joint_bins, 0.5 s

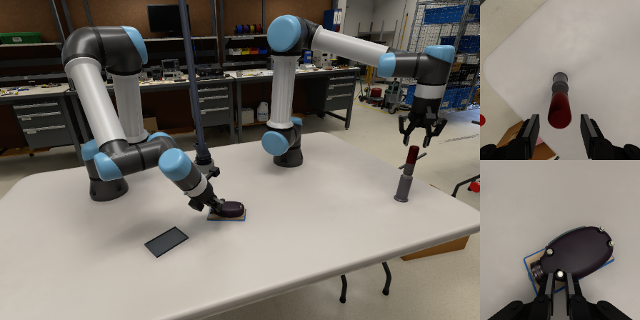R joints 19 18 117 121 59 -117, 405 -30 62, -38 41 -83, 74 67 -1, 12. L joints -43 3 103 106 90 -82, 517 666 240, 1 0 -100, -63 -78 -1, 48. Camera 1144 -149 581, -87 25 -43, 30 95 -4

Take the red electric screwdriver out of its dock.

123 119 121 110 129 123 37 128 136 145 154 128 128 144
